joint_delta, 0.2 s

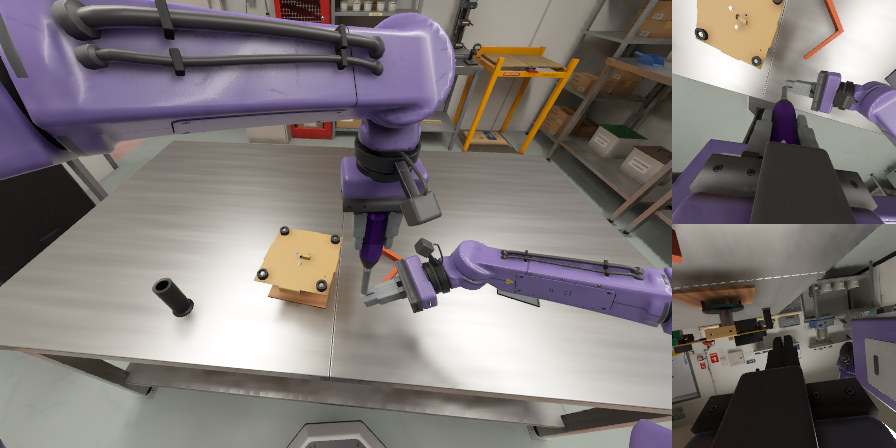R joints 120 69 42 127 1 -45 93, 376 -83 118, -9 93 -37, -100 -10 -1, 3. L joints 156 -1 60 86 10 -98 90, 373 -70 308, 0 0 -100, -1 -100 0, 34. Torso joints 623. Base. Head -3 45. Camera 132 -4 581, 71 -3 -71, -5 -100 0

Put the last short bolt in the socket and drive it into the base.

R500500500501499500500497 L498500498509493513496490 B500500500 E499500
